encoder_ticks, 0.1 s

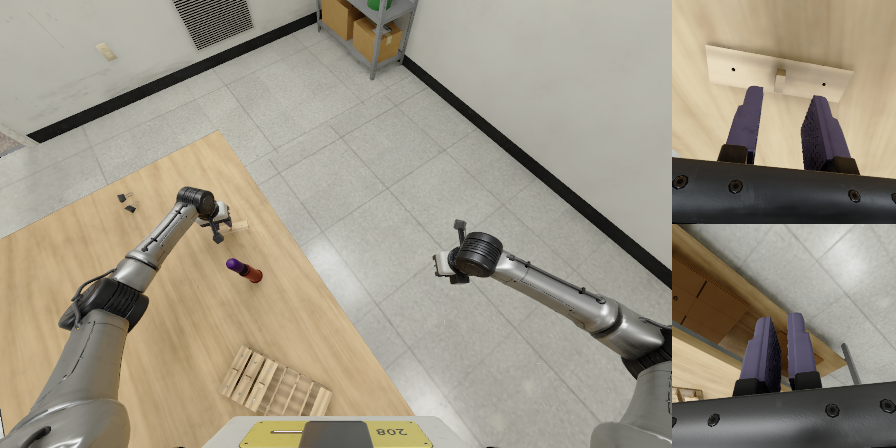R joints 26 62 -57 125 53 -84 56, 342 -300 947, 1 0 -100, 0 -100 0, 10. L joints 35 39 -49 63 54 -72 29, 533 405 820, 0 0 -100, -27 96 0, 34. Torso joints 489. Base. Head 0 69. Camera 216 0 1612, 37 0 -93, 0 -100 0
2340,2754,1402,3470,2654,1096,2687,10,2444,2493,1495,2761,2662,1224,2380,34,489,0,0,2048,2048,2828

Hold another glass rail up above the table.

2340,2754,1402,3469,2655,1096,2687,10,2447,2472,1489,2721,2653,1239,2367,30,489,0,0,2048,2048,2828
